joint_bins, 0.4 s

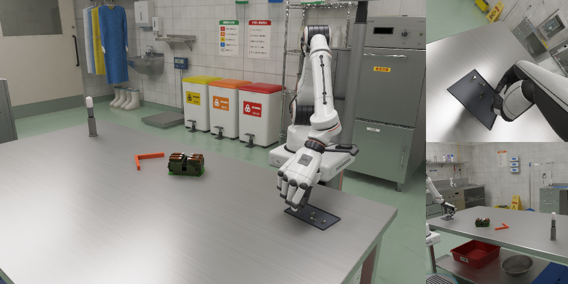R joints -34 17 115 -65 34 67, 590 262 18, 2 -12 -99, 100 4 1, 0, tips 24 54 155, 26 78 157, 9 62 97, -14 58 86, -30 57 78. Torso joints 367. Base. Camera 1534 720 598, -72 -62 -33, -65 76 -1

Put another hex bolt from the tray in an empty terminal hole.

119 138 111 126 177 152 0 128 128 128 128 128 128 128 128 129 128 128 130 128 128 130 128 128 128 128
